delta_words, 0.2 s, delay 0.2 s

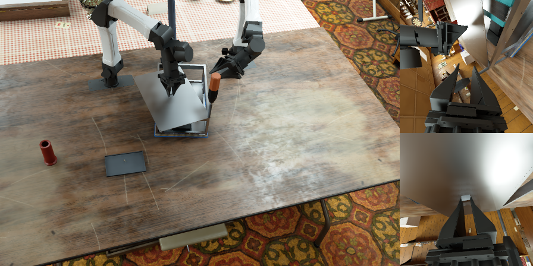R -11 1171 1138, 19 88 -45, 91 2 41, 17. L 155 1097 1180, -76 36 -54, 57 78 -27, 30. Camera 2071, 7 78 63, 100 -9 0

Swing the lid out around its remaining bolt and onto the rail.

R right 0 tipaway 0 close 10 L left 3 down 3 near 13 tipnear 14 cw 5 tipright 5
